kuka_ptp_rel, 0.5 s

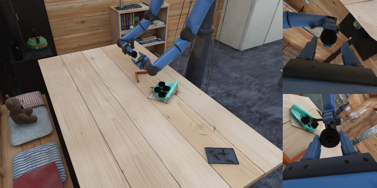R joints 14 18 38 82 -102 -4, 459 -88 180, 0 100 0, 50 0 87, 49. L joints -4 16 41 92 -87 -93, 462 -31 180, 1 -100 0, 87 1 -50, 64. Torso joints 819. Base. Camera 1119 1223 891, -39 -70 -60, -88 48 1

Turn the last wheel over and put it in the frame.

R: PTP_REL {A1 0.02, A2 0.04, A3 -0.09, A4 -0.01, A5 -0.01, A6 -0.04}
R: GRIP(40.3)
L: PTP_REL {A1 -2.16, A2 -0.28, A3 0.40, A4 1.16, A5 1.83, A6 0.05}
